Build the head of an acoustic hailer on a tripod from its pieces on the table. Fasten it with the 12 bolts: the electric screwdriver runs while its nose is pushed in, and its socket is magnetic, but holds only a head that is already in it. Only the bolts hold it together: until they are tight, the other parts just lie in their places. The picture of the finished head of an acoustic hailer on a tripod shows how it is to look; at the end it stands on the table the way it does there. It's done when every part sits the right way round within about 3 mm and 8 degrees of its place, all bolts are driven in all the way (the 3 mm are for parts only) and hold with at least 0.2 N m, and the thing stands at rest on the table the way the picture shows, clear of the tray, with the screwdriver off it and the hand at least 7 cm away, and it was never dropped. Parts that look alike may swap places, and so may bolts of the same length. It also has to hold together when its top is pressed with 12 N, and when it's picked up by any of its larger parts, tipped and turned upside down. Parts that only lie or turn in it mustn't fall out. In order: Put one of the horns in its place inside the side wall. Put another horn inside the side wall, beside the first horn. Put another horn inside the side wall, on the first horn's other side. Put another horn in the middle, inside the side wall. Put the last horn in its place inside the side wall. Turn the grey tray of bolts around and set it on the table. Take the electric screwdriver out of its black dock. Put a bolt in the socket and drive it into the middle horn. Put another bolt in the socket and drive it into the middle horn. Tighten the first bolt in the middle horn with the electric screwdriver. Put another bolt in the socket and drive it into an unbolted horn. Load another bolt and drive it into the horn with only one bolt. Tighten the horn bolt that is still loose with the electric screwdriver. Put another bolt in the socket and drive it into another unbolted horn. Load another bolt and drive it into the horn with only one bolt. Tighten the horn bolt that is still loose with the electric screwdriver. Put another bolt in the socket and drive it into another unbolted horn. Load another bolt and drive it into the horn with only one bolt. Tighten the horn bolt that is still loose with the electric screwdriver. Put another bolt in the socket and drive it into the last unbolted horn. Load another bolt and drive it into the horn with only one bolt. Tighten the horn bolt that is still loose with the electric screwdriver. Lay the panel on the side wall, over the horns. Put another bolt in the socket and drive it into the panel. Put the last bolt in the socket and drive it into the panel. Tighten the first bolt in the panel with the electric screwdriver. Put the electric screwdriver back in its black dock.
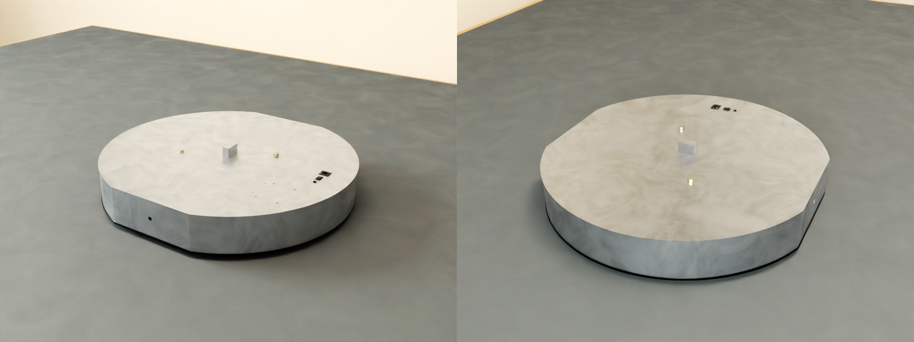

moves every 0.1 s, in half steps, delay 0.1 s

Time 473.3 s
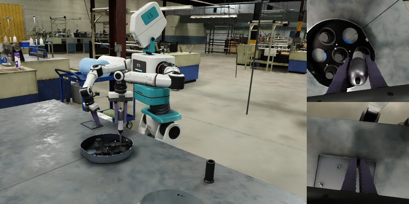C516 R407663669523594525572500430007e395575724 L459625580500600499595500532036e532561562

L492500498
hold
L500500500
L503500501
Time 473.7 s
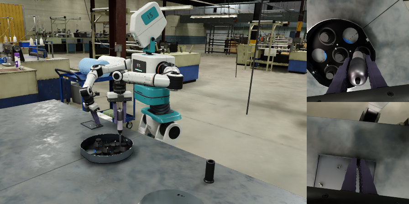C516 R407663669523594525572500430007e395575724 L459625580501600499595500532036e531561562

hold
hold
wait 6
L500502500
L500504500
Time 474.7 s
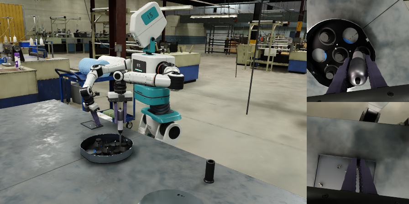C516 R407663669523594525572500430007e395575724 L459625580500600499595500532036e532561562

L500508500
L500510500
hold
hold
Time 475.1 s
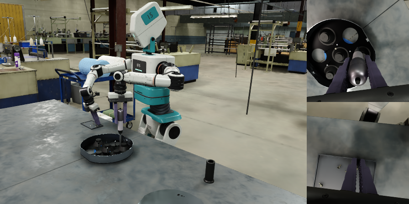C516 R407663669523594525572500430007e395575724 L459626580500600499595500532036e532561562

hold
hold
hold
hold
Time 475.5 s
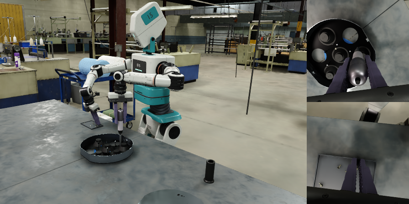C516 R407663669523594525572500430007e395575724 L459626580500600499595500532036e532561562

hold
hold
hold
hold
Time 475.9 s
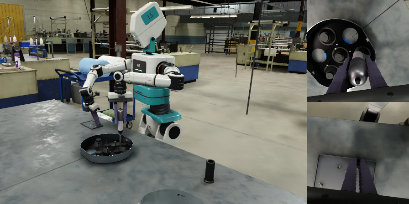C516 R407663669523594525572500430007e395575724 L459626580500600499595500532036e532561562

L499502498
L499500498
L499500498
hold
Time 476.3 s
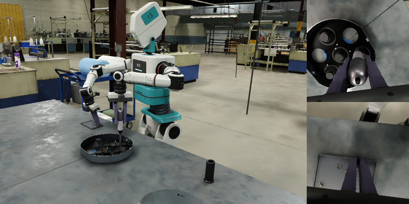C516 R407663669523594525572500430007e395575724 L459625580500600499595500532036e532561562

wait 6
R500504500500500500497
hold
hold
R500504500500500500508
hold
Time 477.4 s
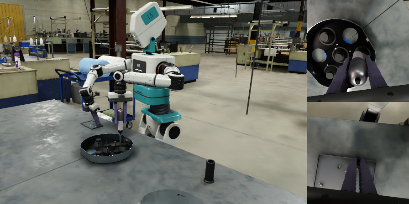C516 R408663668523594525572500430002e395575724 L459625580500600499595500532036e532561562

R499504503500500500497
hold
R501504502500500500497
hold
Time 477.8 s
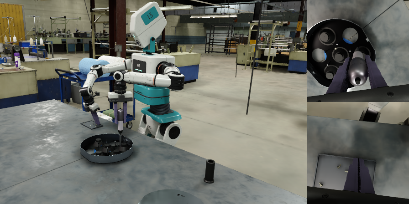C516 R407663668523594524572500430002e395575725 L459625580500600499595500532036e532561562

hold
hold
R501504502502500499508
hold
hold
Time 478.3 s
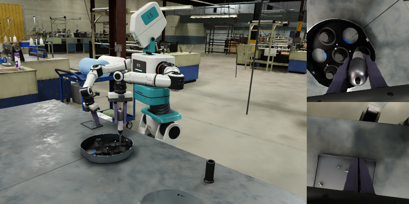C516 R407663668523594525572500430002e395575724 L459625580500600499595500532036e532561562

R501504502500500500508
hold
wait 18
R501500502500500500490 L500498500
R501496502 L500494500
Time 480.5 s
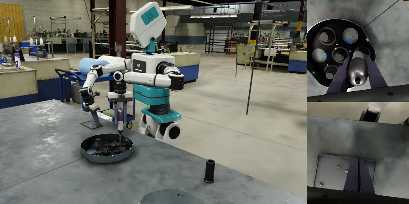C516 R407663668523594524572500430002e395575725 L459625580500600499595500532036e532561562

R502486499500496500500 L500480500
R502474496497490502500 L499458503
R506472490492478507500 L496444509e493476500
R505474481486464511500 L491440517
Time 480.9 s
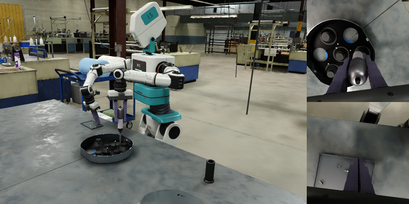C516 R408659668520595524576500435002e394572725 L459620580500600499595501533036e532558562

R506478471478448513500 L484446528
R511482463470434513500 L476458542
R515484459467428510500 L465466555
R518486457465426507500 L462472565
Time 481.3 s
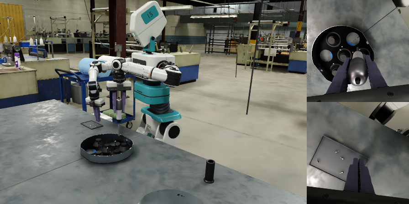C516 R410654661503599511596500472002e393567727 L455609588500600499595501533036e523555562

R521486453462424502500 L461478567e439482511
R525486452460424496500e492508542 L460478566
R530484449458428488500 L459476564
R538484443454434481500 L460476566
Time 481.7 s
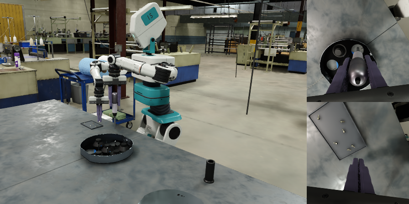C516 R416651651504598483596501529002e392568735 L446604602500600499595500533036e508550565

R547492435451444473500 L463480566
R553490424446454464500 L463478566
R552490423445464458500 L464480561
R547492430449474458500 L470482555
